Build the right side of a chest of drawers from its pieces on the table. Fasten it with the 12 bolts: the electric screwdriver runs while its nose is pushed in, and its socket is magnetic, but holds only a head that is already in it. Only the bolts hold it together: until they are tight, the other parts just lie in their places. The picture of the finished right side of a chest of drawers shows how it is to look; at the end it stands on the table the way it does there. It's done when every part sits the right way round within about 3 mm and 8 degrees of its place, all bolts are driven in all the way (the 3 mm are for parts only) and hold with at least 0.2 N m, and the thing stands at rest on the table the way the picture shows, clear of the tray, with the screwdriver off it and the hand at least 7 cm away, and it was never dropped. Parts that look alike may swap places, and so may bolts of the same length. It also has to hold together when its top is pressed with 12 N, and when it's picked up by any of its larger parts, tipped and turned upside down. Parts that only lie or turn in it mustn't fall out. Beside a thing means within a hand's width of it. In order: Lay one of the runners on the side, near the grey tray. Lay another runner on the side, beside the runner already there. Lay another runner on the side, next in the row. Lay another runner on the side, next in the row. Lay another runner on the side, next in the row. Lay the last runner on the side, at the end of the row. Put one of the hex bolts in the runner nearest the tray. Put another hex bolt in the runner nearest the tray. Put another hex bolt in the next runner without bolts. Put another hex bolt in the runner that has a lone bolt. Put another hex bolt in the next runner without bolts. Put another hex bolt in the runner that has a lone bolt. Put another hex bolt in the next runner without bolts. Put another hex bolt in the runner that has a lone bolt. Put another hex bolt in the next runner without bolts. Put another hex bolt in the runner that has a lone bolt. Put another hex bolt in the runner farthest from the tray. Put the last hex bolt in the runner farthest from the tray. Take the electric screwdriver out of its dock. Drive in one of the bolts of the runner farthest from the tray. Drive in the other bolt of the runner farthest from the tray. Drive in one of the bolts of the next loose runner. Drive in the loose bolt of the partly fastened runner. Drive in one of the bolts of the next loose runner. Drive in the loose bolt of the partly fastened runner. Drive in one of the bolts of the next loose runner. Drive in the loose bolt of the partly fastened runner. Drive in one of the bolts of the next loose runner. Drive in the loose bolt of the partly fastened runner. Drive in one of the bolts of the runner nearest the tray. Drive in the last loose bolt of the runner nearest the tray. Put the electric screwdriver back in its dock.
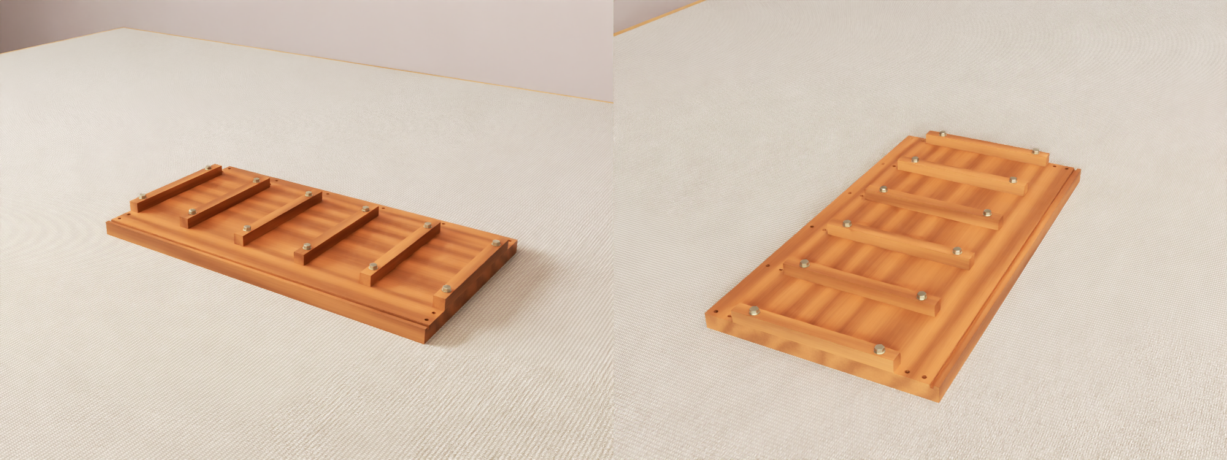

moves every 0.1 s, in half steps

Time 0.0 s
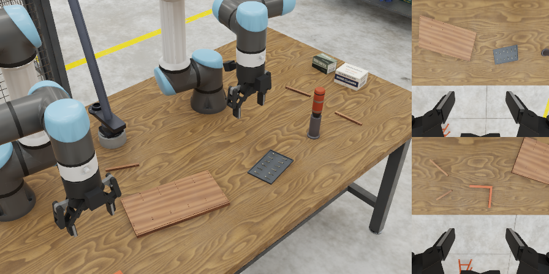C538 R434698433500600500577500564085 L527695531500600500577500564085

hold
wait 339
R500494500 L500496500
R499484499 L499486499
R492478494500506500500 L494474494497506497500
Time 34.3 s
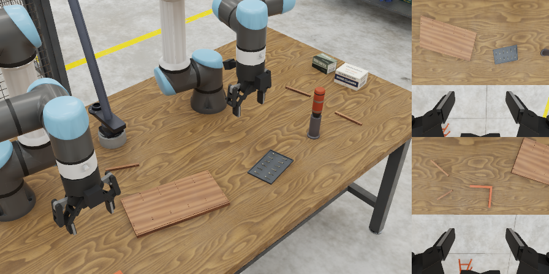C538 R434696432500600500577500564085 L527694531500600500577500564085

R479482487500520500500 L486468489492516494500
R463502480500532500488 L475474480484528490500
R448536473500538500500 L463496472479540487500
R441564471500540500479 L452516466477546486486
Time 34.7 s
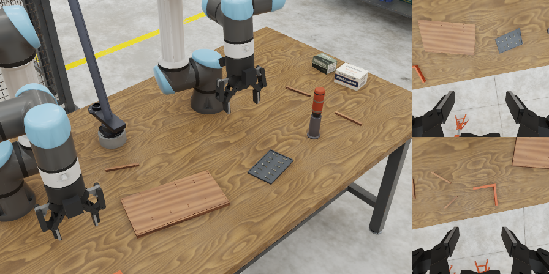C538 R424699427500600500590500543066 L521690525507599487590500543085

R442576470500540500500 L442530462476548484500
R448578470500536500490 L438540460473548484475
R449582471499532501500 L434550459473548484500
R451582473499530501491 L434552459473546484490
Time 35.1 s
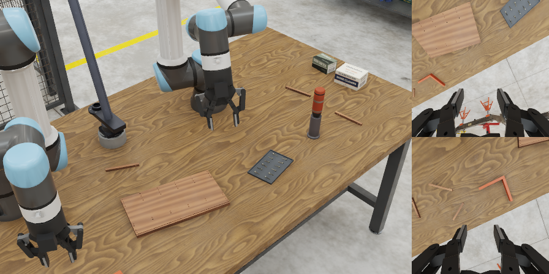C538 R413717421500600501598500517041 L507699517510594467599493509052

R449586474499532501500 L431558456473548484500
R451586476499532501493 L432560457472548486490
R453584476497530500500 L435562457472548486500
R455584477497530500500 L438564454473546484494
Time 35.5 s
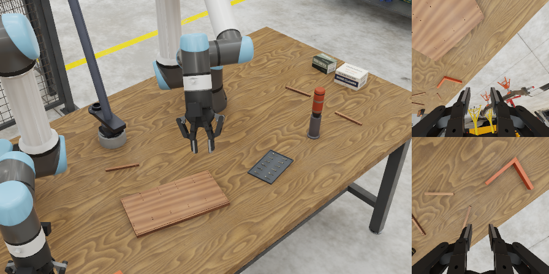C538 R403733416500600501600500496030 L494710508505586449596482480037

R455586477499530501500 L435566452475546486500
R459588479499530501500 L434568450475548486500
R465592484500528500500 L437568450475548486500
R475586489499524499500 L438566452475546486500
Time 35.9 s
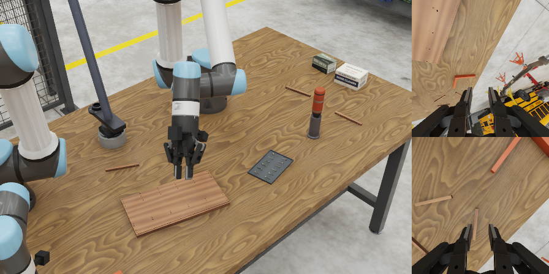C538 R394755412500600501596501472030 L479726496492574433578463450030

R483578491497518500500 L442566450476542487500
R490562496499512501500 L451560447479536490500
R494542500 L465552450484528493500
R497522500 L479542459489518497500
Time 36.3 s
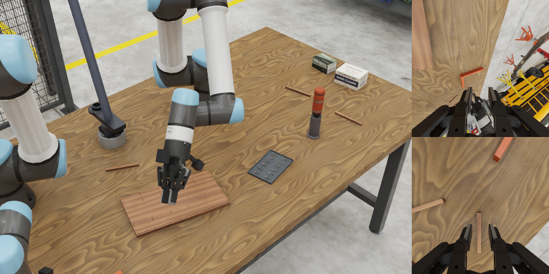C538 R392767411499600501593501464030 L469738486481566428562451438030

R497510500 L487532470
L494520483497502500500
hold
hold
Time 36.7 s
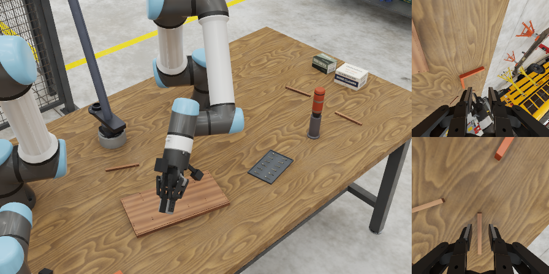C538 R391768411499600500593501464030 L468741482479565427560449438030

L500500500
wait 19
R500500500500500500496
R500508500
R499518499499500499493
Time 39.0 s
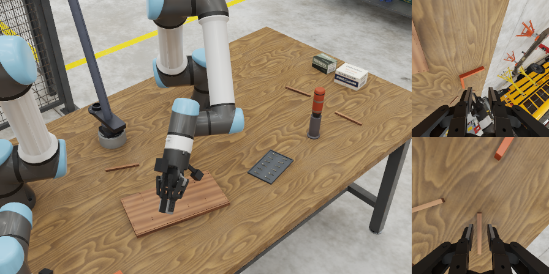C538 R391768411499600500593501465026 L468741482479565427560449438030

R496528499
R496532499
R497532500
R500526500
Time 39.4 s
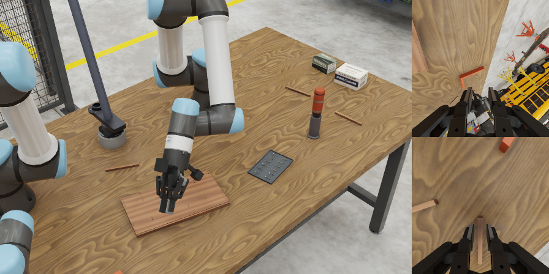C538 R391775410500600500593500464022 L468741482479565427560450438030

R500514500
hold
hold
R500500500500500500478
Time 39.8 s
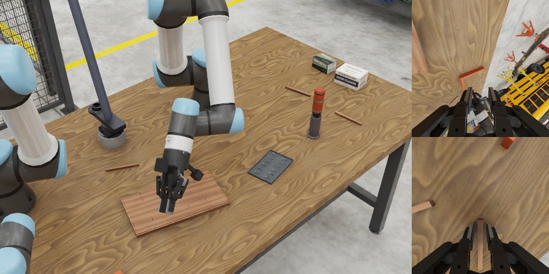C538 R391777410500600500593500465022 L468741482479565427560449438030

hold
hold
hold
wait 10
R500492500
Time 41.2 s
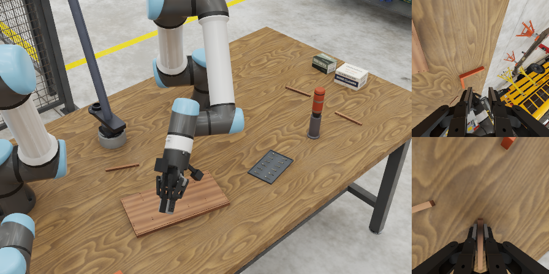C538 R391776411500600500593500465009 L468741482479565427560450438030

R501480501
R507460504500502503500
R513444510503506506500
R531436520504514513500
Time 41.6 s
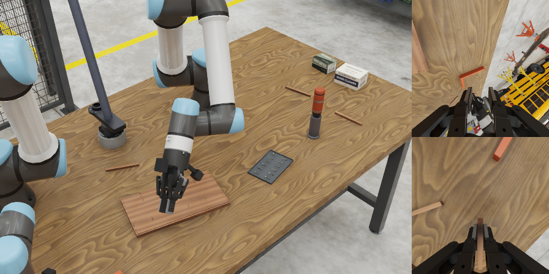C538 R393767412497600501592503461009 L468741482479565427560449438030

R554442534507524524500
R573456543507528533500
R583470547507530533500
R587484549508530531500
